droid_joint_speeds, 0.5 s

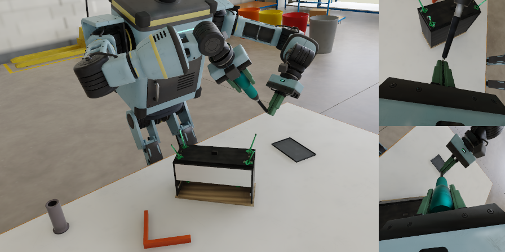R joints 106 33 -75 97 -73 68 -83, 501 -26 354, 2 63 -78, 57 63 53, 36. L joints 87 42 -71 97 -79 65 -44, 502 101 218, -1 -64 -77, -100 1 0, 2. Torso joints 468. Base. Camera 1143 -685 716, -72 50 -48, 60 80 -7

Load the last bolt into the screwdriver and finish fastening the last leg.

[0.04, 0.02, -0.08, 0.02, 0.03, -0.08, 0.47, 1.00, 0.00, 0.00, 0.00, 0.00, 0.00, 0.00, 0.00, 1.00, 0.000, 0.000, 0.000, 0.000]
